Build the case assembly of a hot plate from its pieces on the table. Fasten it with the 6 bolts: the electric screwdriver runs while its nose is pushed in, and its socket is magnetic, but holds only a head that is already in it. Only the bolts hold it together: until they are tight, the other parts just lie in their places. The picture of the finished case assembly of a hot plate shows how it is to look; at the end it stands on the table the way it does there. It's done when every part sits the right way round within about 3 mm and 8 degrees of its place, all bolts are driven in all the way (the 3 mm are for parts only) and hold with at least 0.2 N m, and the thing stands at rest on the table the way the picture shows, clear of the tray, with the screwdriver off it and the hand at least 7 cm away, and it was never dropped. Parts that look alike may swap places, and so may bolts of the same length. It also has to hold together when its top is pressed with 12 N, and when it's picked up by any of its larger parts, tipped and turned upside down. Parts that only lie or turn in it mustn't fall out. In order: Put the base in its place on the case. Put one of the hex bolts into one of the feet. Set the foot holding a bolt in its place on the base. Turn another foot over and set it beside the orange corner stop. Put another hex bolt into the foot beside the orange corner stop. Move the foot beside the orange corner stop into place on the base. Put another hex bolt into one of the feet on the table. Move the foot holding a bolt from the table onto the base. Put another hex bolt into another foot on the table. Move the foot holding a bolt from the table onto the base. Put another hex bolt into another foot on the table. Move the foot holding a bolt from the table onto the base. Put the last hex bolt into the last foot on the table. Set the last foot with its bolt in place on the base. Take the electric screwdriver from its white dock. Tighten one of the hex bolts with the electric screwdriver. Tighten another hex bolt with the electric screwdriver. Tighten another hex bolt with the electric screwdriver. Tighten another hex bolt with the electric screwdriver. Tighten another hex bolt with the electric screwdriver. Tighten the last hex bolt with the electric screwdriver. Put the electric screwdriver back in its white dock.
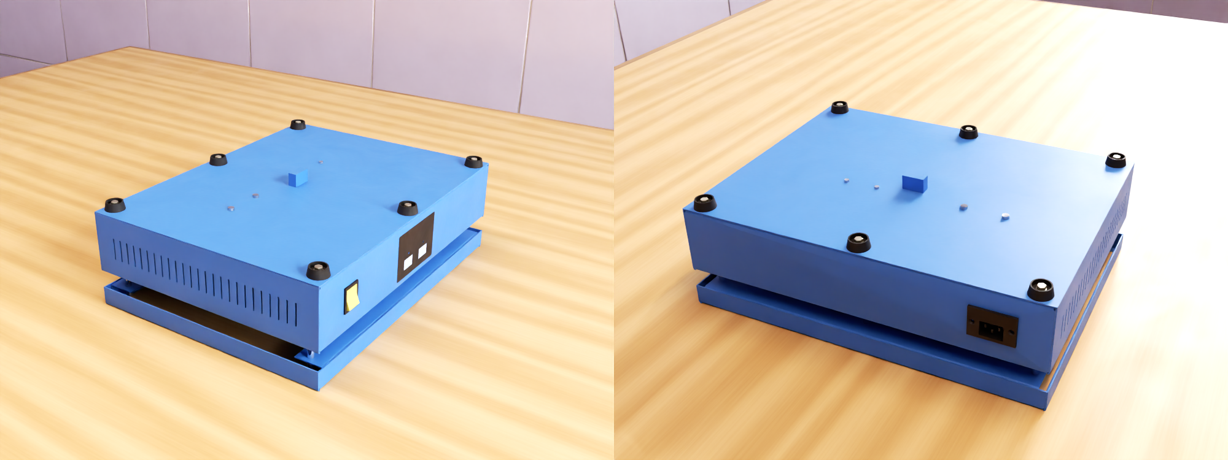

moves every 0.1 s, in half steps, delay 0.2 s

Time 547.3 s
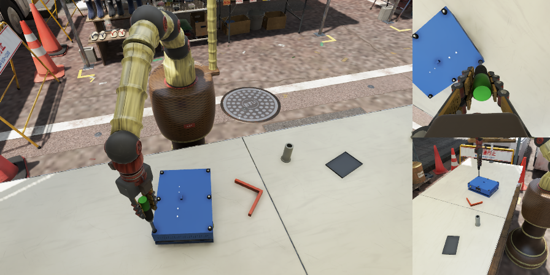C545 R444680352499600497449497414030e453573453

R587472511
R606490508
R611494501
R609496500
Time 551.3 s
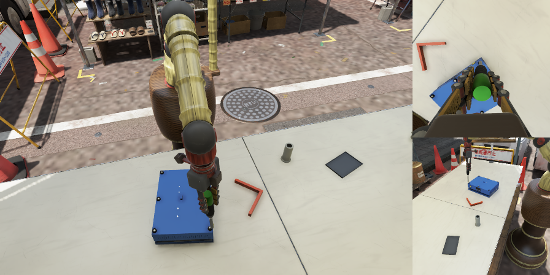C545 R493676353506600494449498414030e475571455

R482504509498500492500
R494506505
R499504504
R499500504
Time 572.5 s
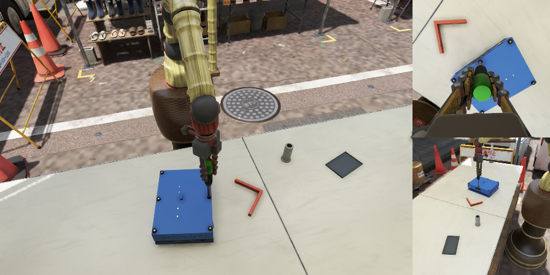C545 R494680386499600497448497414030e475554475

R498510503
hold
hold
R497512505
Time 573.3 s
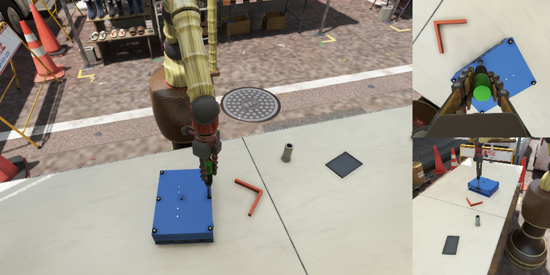C545 R494681386499600497448497414030e475554474

hold
hold
hold
hold
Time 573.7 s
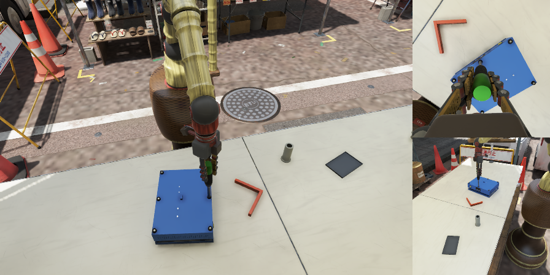C545 R494681386499600497448497414030e475554474

R498512503
hold
hold
hold
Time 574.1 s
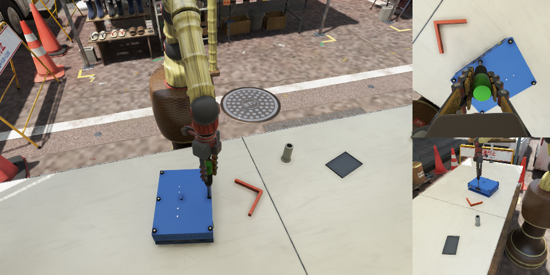C545 R494681386499600497448497414030e475554474

hold
hold
hold
hold
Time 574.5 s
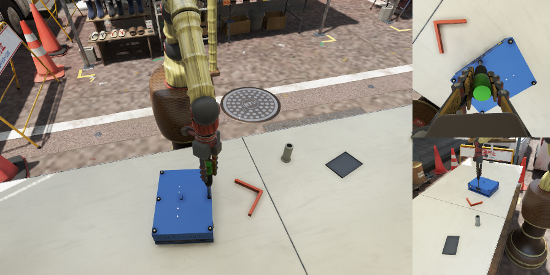C545 R494681386499600497448497414030e475554474

hold
hold
hold
hold
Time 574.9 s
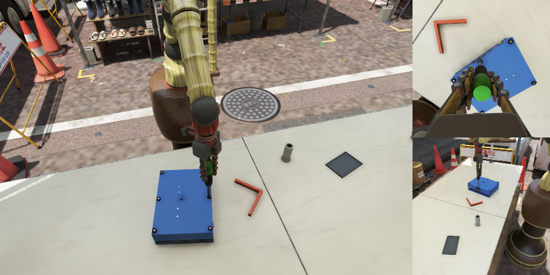C545 R494681386499600497449497414030e475554474

hold
hold
hold
R498512503
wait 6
Re501516498
hold
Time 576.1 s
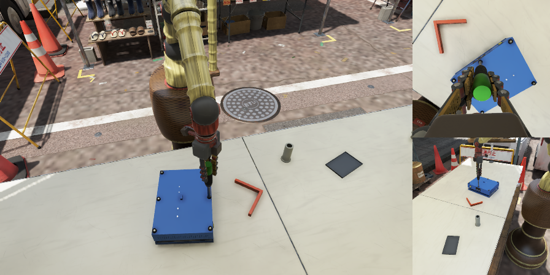C545 R494681386499600497448497414030e475554474

hold
R497508505
R497498505
R498484506
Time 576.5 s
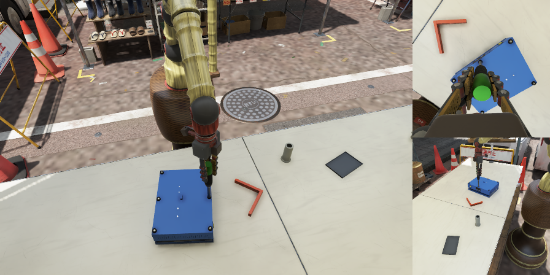C545 R494681386499600497448497414030e475555475

R505462511
R520450521
R550448540
R575474557
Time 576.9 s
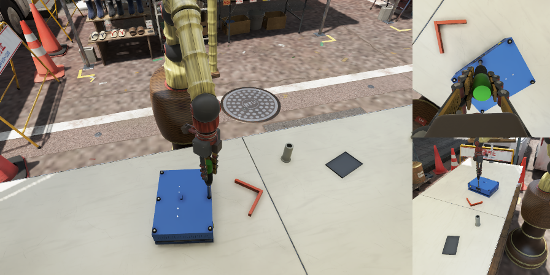C545 R495678387499600496448496414030e475554477

R592490564
R595494563
R591492565
R587490567
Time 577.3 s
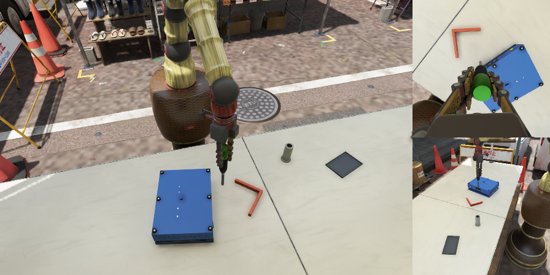C545 R510673397499600496448496415030e480549484

R586490569
R588492570
R592490568
R593488569
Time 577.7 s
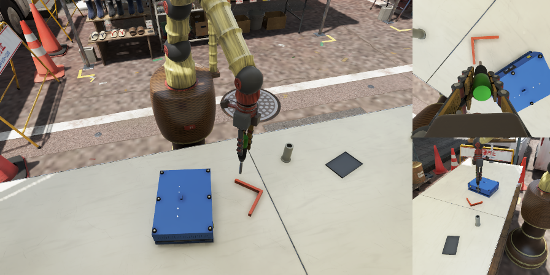C545 R529672410499600496448496415030e487547491

R593490569
R593490569
R593492569
R592492568
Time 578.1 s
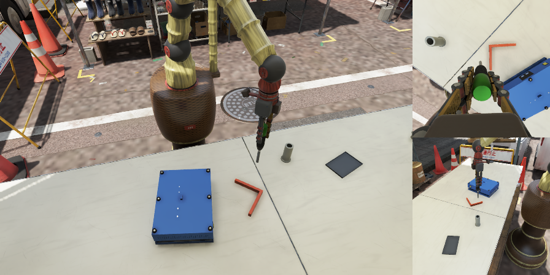C545 R548671424499600496448496414030e494546497

R589492569
R588490566
R589490564
R586494562
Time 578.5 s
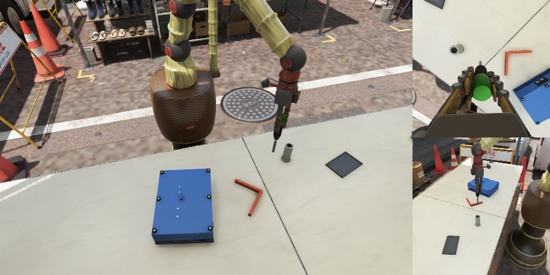C545 R570671439499600496448496414030e504547503

R576500555
R559506545
R534510528
R514510515
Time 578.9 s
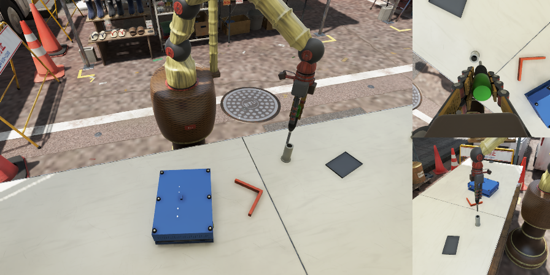C545 R586671450499600496448496414030e512550507

R502506504
hold
hold
hold
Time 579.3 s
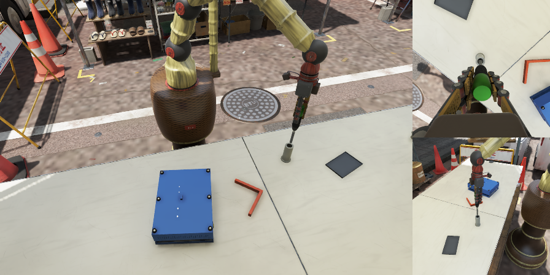C545 R588674451500600497448497414030e514551507

R496494502
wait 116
R496498502
R495506504
R495522504500498500500
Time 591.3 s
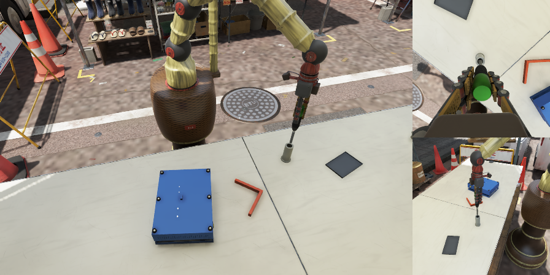C545 R588674451499600497448497414030e514551507

R495540504
R496554502
R496560502498500499500
R497558501
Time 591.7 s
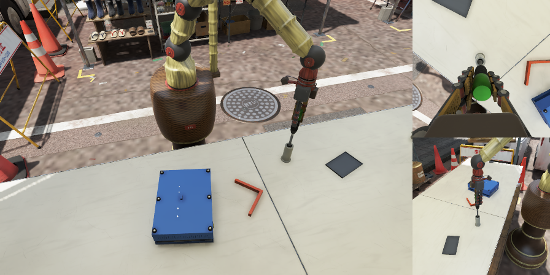C545 R588680452499600497449497414030e515553506

R496554502
R499542502
R498528503
R498518503
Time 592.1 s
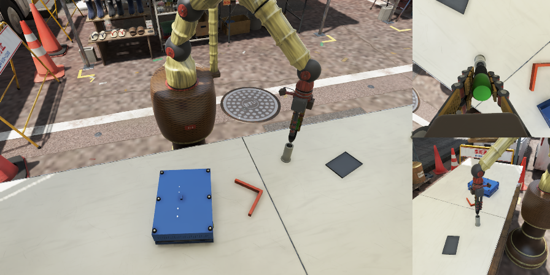C545 R588693451499600496449497414030e519558503

R496510502
R496508502
R497506501
R499508502
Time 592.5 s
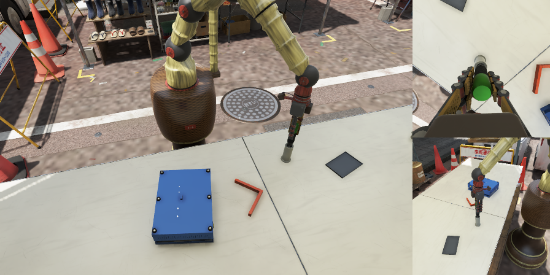C545 R588698452500600496449497414030e521561501

R496508502
R498508503
R498506503
R498504503
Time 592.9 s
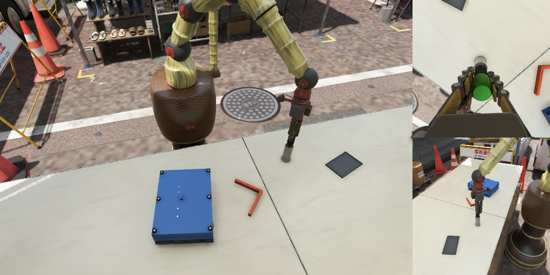C545 R588700452500600496449497414030e522562501

hold
hold
hold
hold
hold
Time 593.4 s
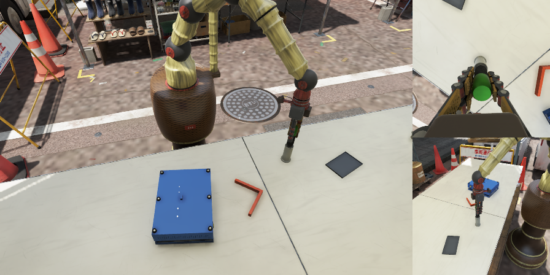C545 R588702452500600496449496414030e523562501

hold
R497496501501500498520
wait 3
R498496503
hold
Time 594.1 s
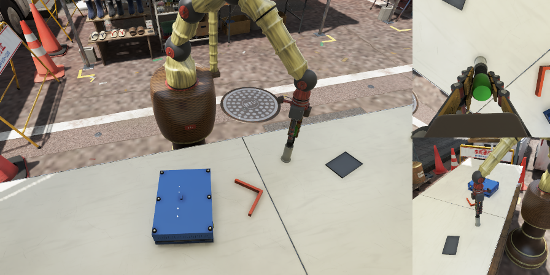C545 R588701452500600496449497414034e523562500

hold
hold
hold
hold
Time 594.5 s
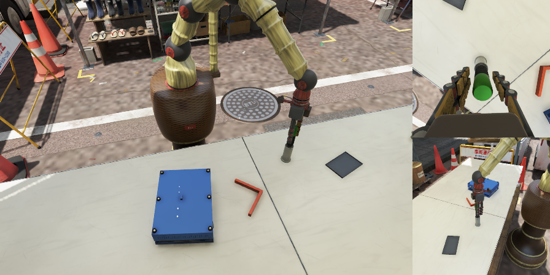C545 R588702452500600496449497414050e522562501

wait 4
R497492501
R497482501
R499466502
R499450502
R499432502
R498416503
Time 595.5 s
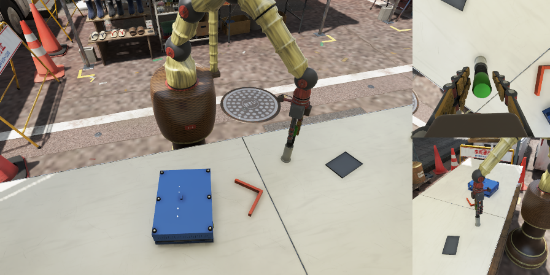C545 R588699452500600496449497414050e522561501

R496416502
R496426502
R497446501
R500462500
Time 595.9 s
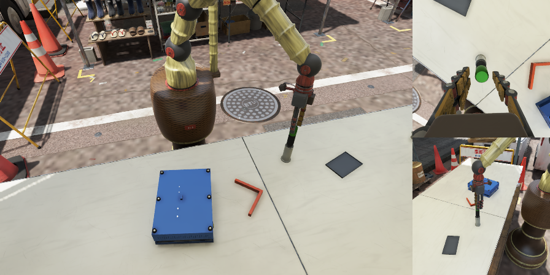C545 R587683452501600496449497414050e515553506

R497480501
hold
hold
hold
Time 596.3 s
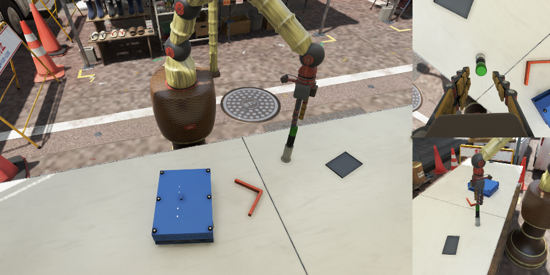C545 R588677452500600496449497414050e514551506

hold
hold
hold
hold
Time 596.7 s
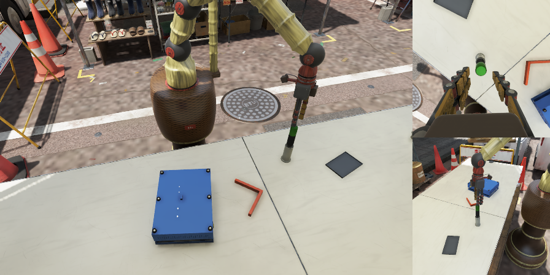C545 R588676452500600496449497414050e514551506

hold
hold
hold
hold
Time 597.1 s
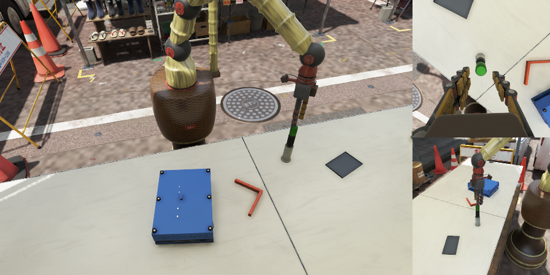C545 R588676452500600496449497414050e514551506

done
